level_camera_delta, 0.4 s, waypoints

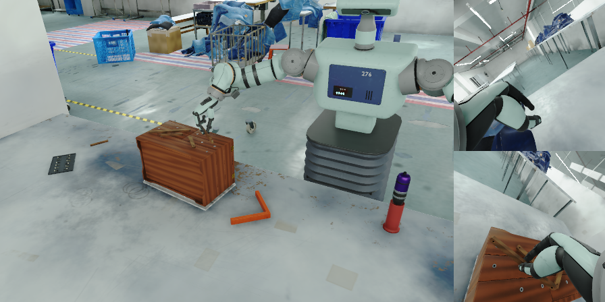R -92 510 1053, 4 99 -13, -95 0 -31, 0, tips 13 32 104, 14 46 105, 6 38 53. L 519 434 542, -36 92 -14, 43 29 85, 6, tips 13 -26 104, 13 -52 105, 5 -36 62. Base. Camera 750, -2 49 87, 100 4 0

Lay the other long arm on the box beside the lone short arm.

R495514505500505500500t500511496i502489496m500500500 L500500500500500500499t500500500i500500501m500500500 B500500500
